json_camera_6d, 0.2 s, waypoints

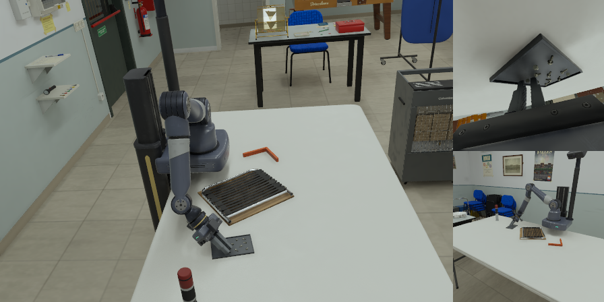R 2 340 1400, 70 71 3, 44 -47 77, 11. Base. Camera 986, -10 -87 -48
{"arm": {"position": [0.002, 0.340, 1.400], "rotation": [-0.562, 0.527, 0.638, 0.436, -0.466, 0.770], "gripper": 0.011}, "base": [0.000, 0.000, 0.000]}

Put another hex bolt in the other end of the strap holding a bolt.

{"arm": {"position": [0.002, 0.340, 1.400], "rotation": [-0.562, 0.526, 0.638, 0.436, -0.466, 0.770], "gripper": 0.000}, "base": [0.000, -0.001, 0.000]}
